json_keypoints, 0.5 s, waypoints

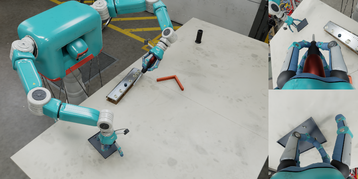R 580 -255 29, 1 2 -100, 4 -100 -2, 0, tips 0 -5 109, 75 0 121, 0 6 110, -75 0 122. L 489 156 223, -13 -78 -62, -99 6 13, 22, tips 0 19 121, 17 0 122, 0 -17 121, -18 0 121. Base. Camera 1098 -713 1091, -45 56 -70, 78 63 0
{"right": {"points": [578.5, -257.1, 148.9, 579.2, -245.0, 29.1, 580.1, -265.0, 28.8], "thumb": [0.0, -5.1, 109.4], "index": [75.3, 0.0, 121.5], "middle": [0.0, 6.1, 109.7], "ring": [-75.2, 0.0, 122.2]}, "left": {"points": [504.9, 249.6, 297.0, 468.5, 157.7, 225.7, 510.4, 155.1, 220.2], "thumb": [0.0, 18.9, 121.1], "index": [17.5, 0.0, 121.8], "middle": [0.0, -16.9, 121.5], "ring": [-18.3, 0.0, 121.4]}, "base": [0.0, 0.0, 0.000]}

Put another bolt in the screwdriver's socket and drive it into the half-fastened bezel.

{"right": {"points": [506.0, -172.6, 178.7, 515.7, -130.0, 66.5, 526.7, -146.3, 63.1], "thumb": [0.0, 1.1, 104.4], "index": [75.2, 0.0, 121.3], "middle": [0.0, -4.9, 99.7], "ring": [-75.1, 0.0, 122.2]}, "left": {"points": [504.7, 251.4, 298.5, 475.5, 159.2, 226.1, 502.8, 157.5, 222.6], "thumb": [-1.0, -4.0, 107.8], "index": [-12.5, 7.0, 100.8], "middle": [-4.0, 11.2, 101.4], "ring": [15.7, 6.0, 96.5]}, "base": [-0.2, 0.0, 0.000]}
